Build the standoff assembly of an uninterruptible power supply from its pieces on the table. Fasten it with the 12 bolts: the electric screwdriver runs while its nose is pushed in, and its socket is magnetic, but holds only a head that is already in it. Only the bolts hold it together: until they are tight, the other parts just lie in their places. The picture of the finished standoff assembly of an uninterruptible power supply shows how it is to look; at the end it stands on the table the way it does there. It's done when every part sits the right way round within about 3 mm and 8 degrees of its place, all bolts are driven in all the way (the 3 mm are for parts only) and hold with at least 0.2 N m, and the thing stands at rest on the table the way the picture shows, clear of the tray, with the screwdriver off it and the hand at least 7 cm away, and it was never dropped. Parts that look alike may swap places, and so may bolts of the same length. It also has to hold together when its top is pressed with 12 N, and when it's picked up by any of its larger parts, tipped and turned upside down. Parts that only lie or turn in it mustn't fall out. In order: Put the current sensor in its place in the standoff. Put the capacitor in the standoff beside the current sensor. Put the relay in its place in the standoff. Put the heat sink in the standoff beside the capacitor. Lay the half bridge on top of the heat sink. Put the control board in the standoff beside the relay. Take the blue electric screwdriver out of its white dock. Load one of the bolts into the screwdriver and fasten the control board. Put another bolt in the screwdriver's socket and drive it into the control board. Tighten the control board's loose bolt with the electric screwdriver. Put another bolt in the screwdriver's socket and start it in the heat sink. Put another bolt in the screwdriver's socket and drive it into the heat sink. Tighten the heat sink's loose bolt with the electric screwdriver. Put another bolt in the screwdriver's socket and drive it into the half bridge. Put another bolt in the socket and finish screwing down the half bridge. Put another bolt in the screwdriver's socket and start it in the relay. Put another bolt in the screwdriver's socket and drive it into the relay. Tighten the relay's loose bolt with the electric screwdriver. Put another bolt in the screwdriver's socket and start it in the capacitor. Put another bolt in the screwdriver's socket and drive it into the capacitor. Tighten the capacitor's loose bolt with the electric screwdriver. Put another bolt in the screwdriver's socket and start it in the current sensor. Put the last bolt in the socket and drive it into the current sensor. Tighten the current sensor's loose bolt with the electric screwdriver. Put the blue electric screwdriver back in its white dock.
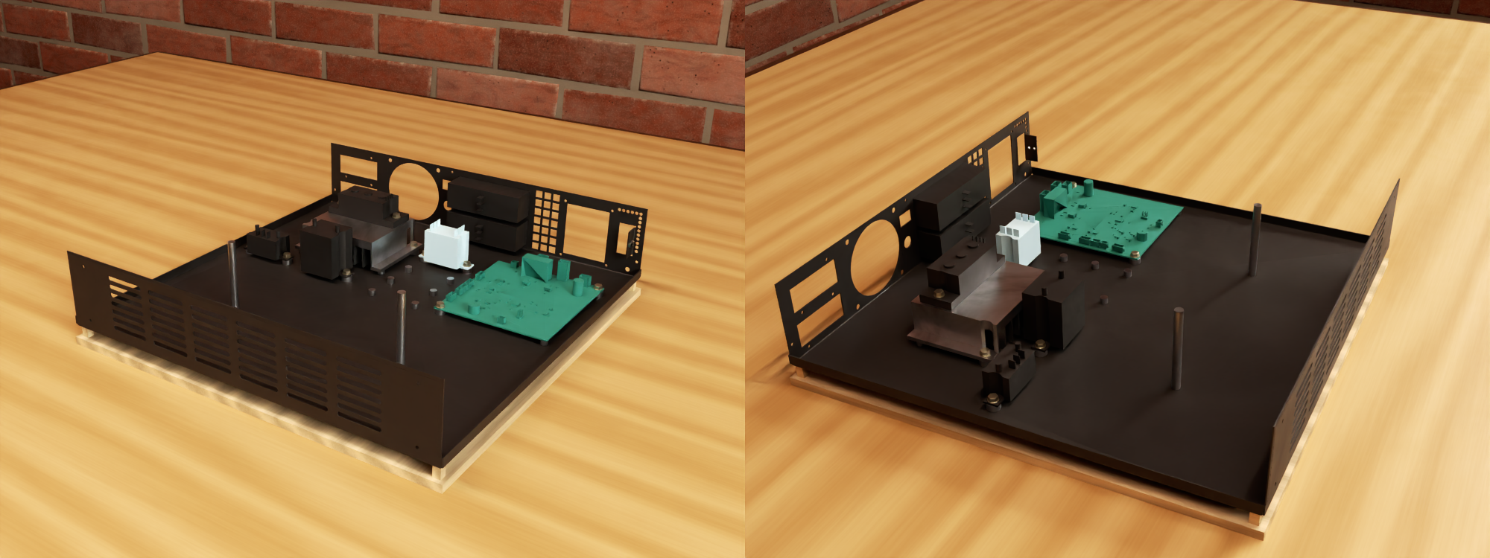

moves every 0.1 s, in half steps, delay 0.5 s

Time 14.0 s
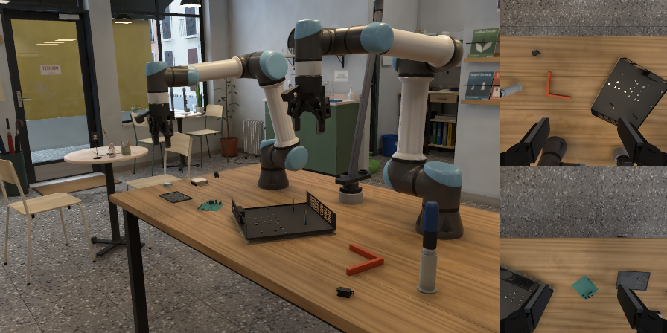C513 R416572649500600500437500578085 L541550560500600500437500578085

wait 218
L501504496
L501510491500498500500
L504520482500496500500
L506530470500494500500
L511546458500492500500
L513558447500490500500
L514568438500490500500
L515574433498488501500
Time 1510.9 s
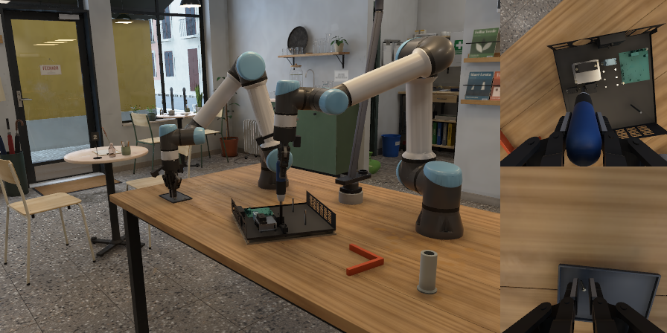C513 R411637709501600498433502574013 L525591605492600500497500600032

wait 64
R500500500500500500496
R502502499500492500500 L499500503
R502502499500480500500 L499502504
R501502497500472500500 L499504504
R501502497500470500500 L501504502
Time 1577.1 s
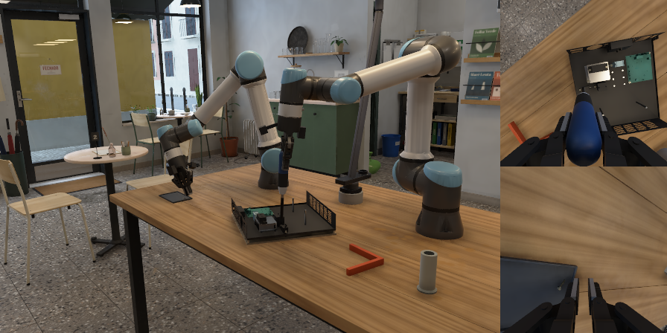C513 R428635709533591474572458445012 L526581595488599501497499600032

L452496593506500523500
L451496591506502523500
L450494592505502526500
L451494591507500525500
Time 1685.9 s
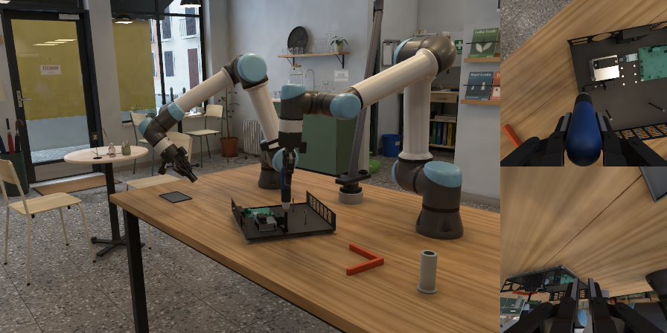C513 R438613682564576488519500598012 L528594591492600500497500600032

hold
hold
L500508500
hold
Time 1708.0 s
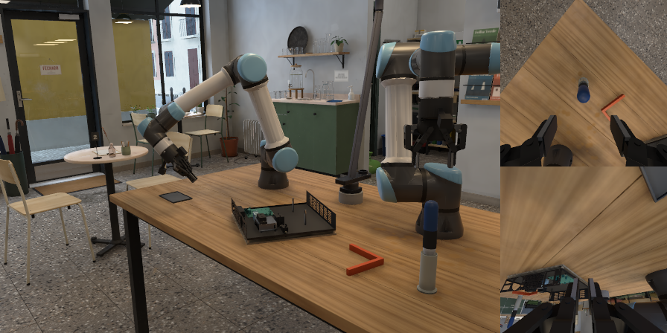C513 R438613682564576488519500598012 L609564501499600492401500515070

hold
hold
hold
hold
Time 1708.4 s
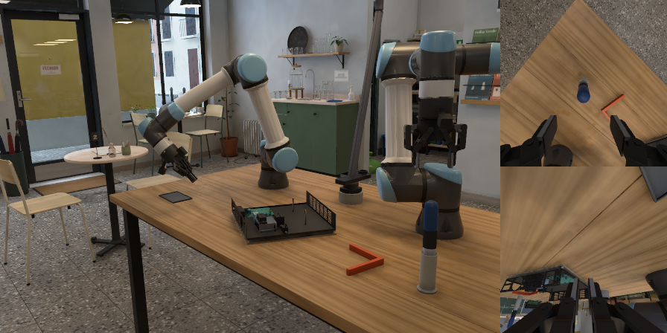C513 R438613682564576488519500598012 L609564501499600492401500515070

hold
hold
hold
hold
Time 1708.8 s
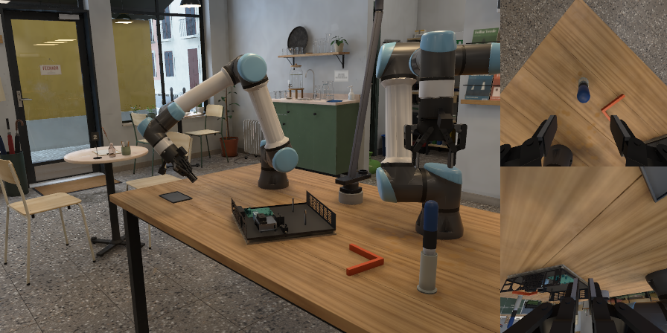C513 R438613682564576488519500598012 L609564501499600492401500515070

done
